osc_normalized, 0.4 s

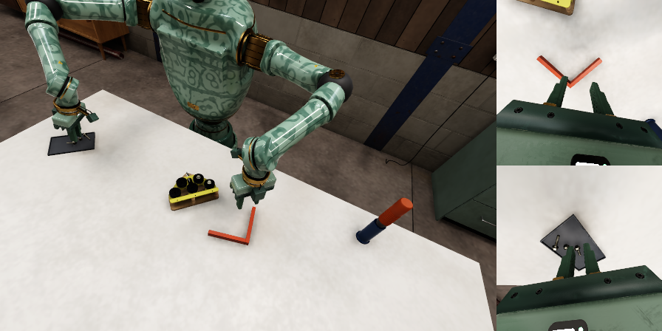R 534 -247 59, 11 -17 -98, 91 41 3, 18. L 497 435 133, 0 0 -100, -76 65 0, 43. Base. Camera 852 522 711, -63 -19 -75, -44 89 14

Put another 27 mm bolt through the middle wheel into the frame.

[0.015, -0.112, -0.011, -0.083, -0.009, 0.005, 0.68, 0.000, 0.000, 0.000, 0.000, 0.000, 0.000, 0.22, 0.000, 0.000, 0.000]
